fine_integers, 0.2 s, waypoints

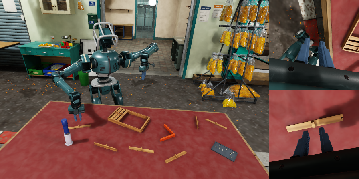R 530 -379 837, 0 0 -100, 20 98 0, 24. L 400 249 1036, 0 0 -100, 61 -79 0, 21. Base. Camera 1588 -427 1625, -79 39 -47, 43 90 3
53011,-37934,83726,-3193,-31226,51,2350,39970,24931,103623,29742,10109,-1,2071,0,0,0

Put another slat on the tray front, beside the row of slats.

53025,-38033,82926,-3193,-31227,50,2350,39969,24932,103621,29742,10102,0,2071,7,1,2
